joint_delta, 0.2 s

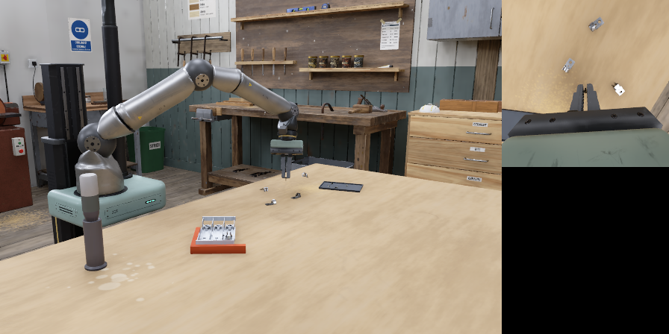R joints -42 53 26 69 -37 75 -44, 433 480 66, 15 -26 -95, -88 -48 -1, 6. Torso joints 418. Base. Camera 1280 -786 430, -61 77 -22, 78 62 0

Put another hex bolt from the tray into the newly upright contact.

R581456525589559427590497 T501 B500500500
